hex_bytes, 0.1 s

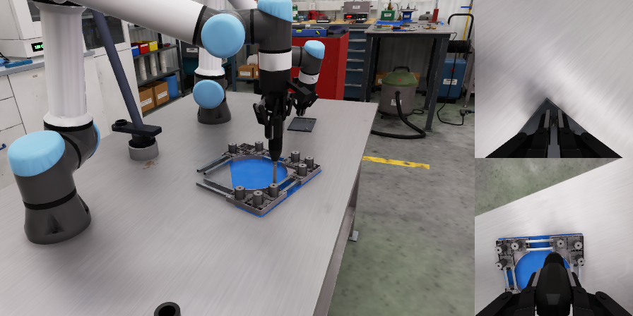R 80 322 839, 0 100 1, -70 1 -72, 34. L 249 479 1438, -10 95 30, 94 -1 34, 8. Camera 1283, -2 43 90, 100 4 0

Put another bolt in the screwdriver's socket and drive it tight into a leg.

809807812800800800B63800800800800800800E48
